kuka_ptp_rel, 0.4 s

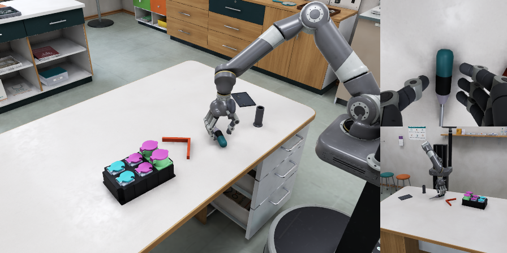R joints 13 45 47 103 -58 59 -17, 565 209 57, 0 0 -100, 58 82 0, 53, tips 0 -39 176, 30 37 178, 0 37 178, -30 37 178. Torso joints 681. Base. Camera -129 1197 915, 55 -61 -57, -74 -67 1

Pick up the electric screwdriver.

PTP_REL {A1 -0.89, A2 2.54, A3 -1.18, A4 0.03, A5 -2.00, A6 -2.17, A7 2.72}
GRIP(54.0)
